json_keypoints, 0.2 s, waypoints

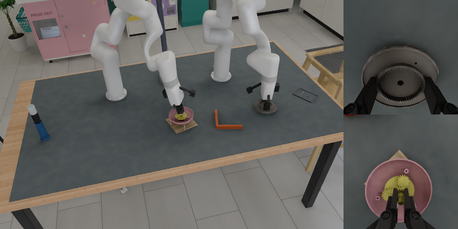R 405 -17 94, 19 20 -96, 88 -46 7, 9. L 415 457 31, 8 1 -100, -94 34 -7, 75. Camera 1552 -257 1082, -74 13 -66, 22 97 -6
{"right": {"points": [383.0, -40.9, 209.3, 392.7, -9.9, 92.9, 418.2, -23.3, 95.1]}, "left": {"points": [406.3, 456.1, 151.1, 370.9, 473.5, 28.2, 460.1, 441.2, 34.7]}}

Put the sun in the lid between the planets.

{"right": {"points": [383.6, -39.0, 204.5, 395.0, -10.2, 87.9, 417.3, -20.4, 90.1]}, "left": {"points": [406.7, 456.8, 151.9, 375.0, 471.9, 29.4, 455.5, 442.6, 35.0]}}
